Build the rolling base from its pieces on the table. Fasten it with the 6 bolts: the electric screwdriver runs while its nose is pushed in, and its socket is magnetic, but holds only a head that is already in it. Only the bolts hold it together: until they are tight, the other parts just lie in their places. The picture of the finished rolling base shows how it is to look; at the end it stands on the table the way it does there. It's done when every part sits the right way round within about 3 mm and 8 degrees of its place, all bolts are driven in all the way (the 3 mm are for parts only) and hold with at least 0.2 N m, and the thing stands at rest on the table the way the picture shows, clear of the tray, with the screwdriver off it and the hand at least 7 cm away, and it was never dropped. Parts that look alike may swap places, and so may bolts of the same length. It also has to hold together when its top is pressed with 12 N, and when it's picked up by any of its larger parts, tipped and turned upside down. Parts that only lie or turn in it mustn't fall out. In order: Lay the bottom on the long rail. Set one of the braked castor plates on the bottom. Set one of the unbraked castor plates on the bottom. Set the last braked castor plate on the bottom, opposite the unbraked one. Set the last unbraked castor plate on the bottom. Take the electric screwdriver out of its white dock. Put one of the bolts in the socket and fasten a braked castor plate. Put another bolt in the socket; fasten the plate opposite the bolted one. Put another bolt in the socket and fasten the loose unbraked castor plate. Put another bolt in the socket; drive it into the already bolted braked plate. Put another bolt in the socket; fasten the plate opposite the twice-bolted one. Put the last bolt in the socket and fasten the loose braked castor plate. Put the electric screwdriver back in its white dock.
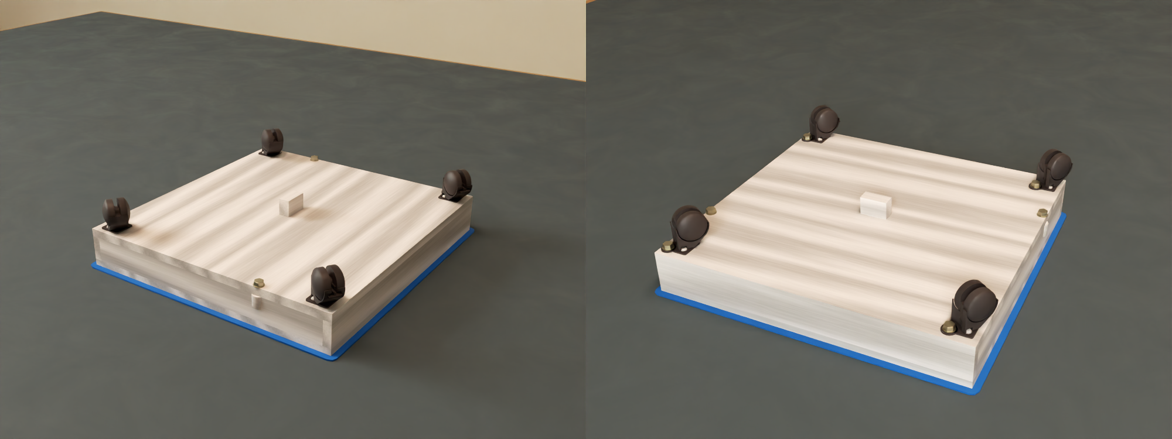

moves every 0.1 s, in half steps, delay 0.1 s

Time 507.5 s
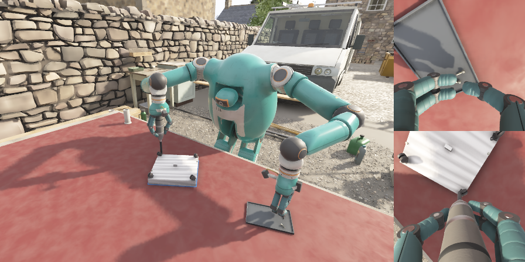C525 R461601458498600499413498450024t500479645i512521647m488520646e438562526 L577632373505600495570500571008t500513629i512488631m488488631e638563414

hold
R500508500
hold
hold
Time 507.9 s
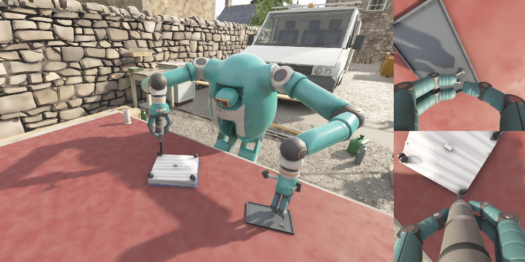C525 R461601458498600499413498450024t500479645i512521647m488520646e438562526 L577632373505600495570500571008t500513629i512488631m488488631e638563414

hold
R499508501
hold
hold
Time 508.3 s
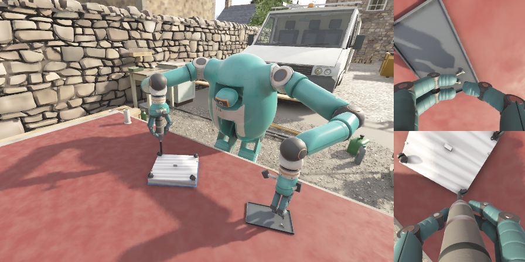C525 R461601458498600499413498450024t500479645i512521647m488520646e438562526 L577632373505600495570500571008t500513629i512488631m488488631e638563414

hold
hold
R499508501
hold
